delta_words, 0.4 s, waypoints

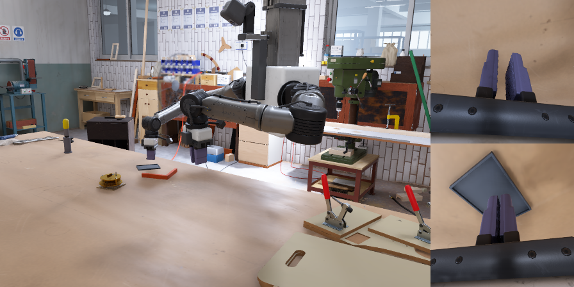R -322 497 1864, -2 100 -5, -7 -5 -100, 2. L -47 305 1132, 6 100 6, 54 2 -84, 14. Base. Camera 557, 0 22 98, 100 -1 0

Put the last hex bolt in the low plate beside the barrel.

R right 10 up 25 near 120 tipnear 15 ccw 17 tipleft 9 open 1 L left 9 down 21 away 55 tipaway 2 cw 25 tipleft 2 B500500500
